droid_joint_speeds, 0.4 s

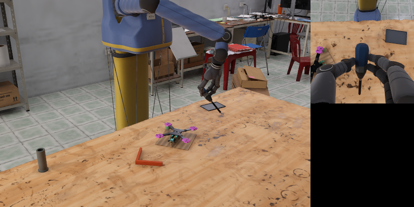R joints 101 26 -124 80 -74 32 59, 797 -208 206, -35 6 -94, 16 99 0, 28, tips 0 -28 176, 15 22 178, -15 22 178. Torso joints 797. Base. Camera 1926 -1694 893, -67 64 -38, 69 72 0

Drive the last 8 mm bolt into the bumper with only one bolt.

[-0.19, 0.35, 0.31, -0.19, 0.00, 0.25, 0.89, 0.92, 0.000, 0.000, 0.000, 0.000, 0.000, 0.000, 0.000, 0.000, 0.000, 0.008, 0.000, 0.000, 0.000]
